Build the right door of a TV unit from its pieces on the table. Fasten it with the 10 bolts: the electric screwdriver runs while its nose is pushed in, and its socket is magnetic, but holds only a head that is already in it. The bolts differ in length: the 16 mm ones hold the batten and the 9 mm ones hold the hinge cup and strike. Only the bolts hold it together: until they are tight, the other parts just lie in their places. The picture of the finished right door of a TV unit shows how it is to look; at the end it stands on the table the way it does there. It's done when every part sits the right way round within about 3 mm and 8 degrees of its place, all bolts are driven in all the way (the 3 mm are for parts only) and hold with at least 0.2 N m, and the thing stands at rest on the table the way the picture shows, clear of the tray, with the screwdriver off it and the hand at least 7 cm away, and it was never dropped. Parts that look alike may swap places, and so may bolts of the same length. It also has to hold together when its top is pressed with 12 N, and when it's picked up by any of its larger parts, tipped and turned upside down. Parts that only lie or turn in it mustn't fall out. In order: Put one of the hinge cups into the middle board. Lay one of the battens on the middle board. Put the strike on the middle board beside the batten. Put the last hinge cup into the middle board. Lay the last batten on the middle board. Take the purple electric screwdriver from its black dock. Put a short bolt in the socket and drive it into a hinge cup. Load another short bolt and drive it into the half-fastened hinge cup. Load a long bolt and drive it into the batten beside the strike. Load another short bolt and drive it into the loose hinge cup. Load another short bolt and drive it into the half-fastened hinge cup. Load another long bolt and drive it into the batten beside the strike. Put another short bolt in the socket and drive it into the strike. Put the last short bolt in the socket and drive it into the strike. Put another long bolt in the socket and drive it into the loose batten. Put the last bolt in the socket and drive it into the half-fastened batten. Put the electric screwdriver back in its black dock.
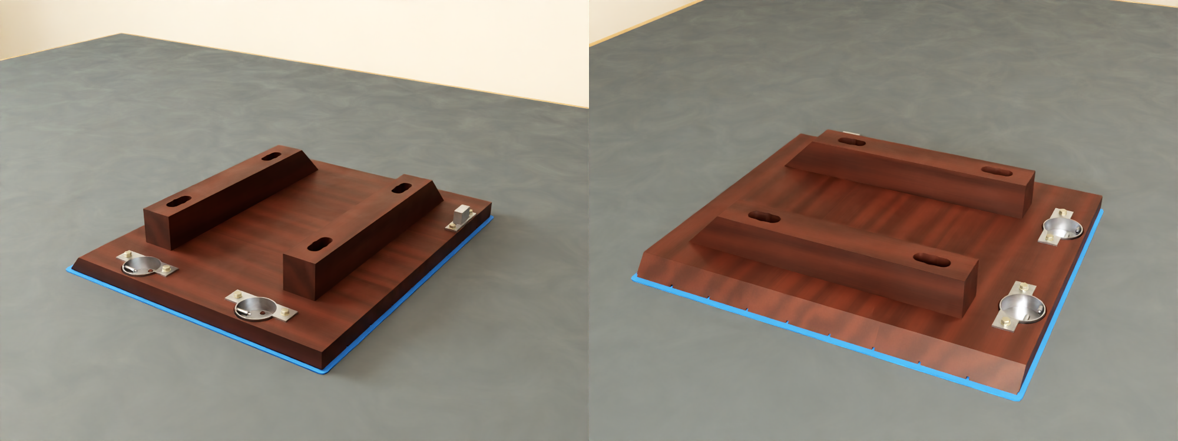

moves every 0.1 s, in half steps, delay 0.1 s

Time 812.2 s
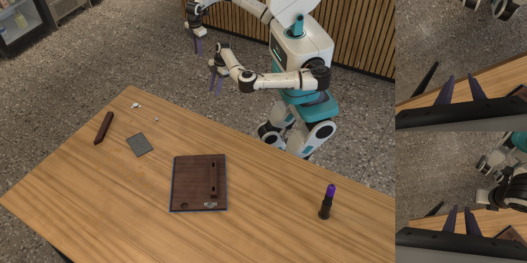C547 R473796663500600500558500419022e518743721 L487845638474595483559501419041e528779579

R491502463502492499500 L496502466502492500500 B486500473
R489500460500492500500 L496502464502492500500 B492500483
R488502458500492500500 L496502464500492498500 B498500493
R488502464500492500500 L495500468499492498500 B506500493
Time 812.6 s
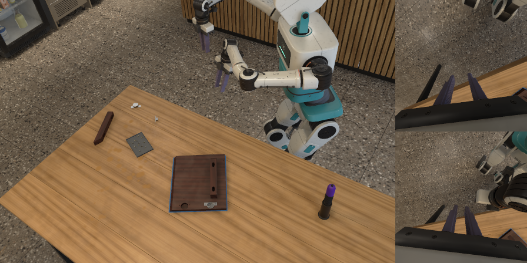C547 R481796668501600500556500417022e529741723 L494845643473595484556502417041e529779580

L497500485 B516500482
R503500515500504500500 L499502512500502500500 B527499467
R509502539500508500500 L504502536500508500500 B537498455
R513502546498510500500 L506502543500510500500 B546498445
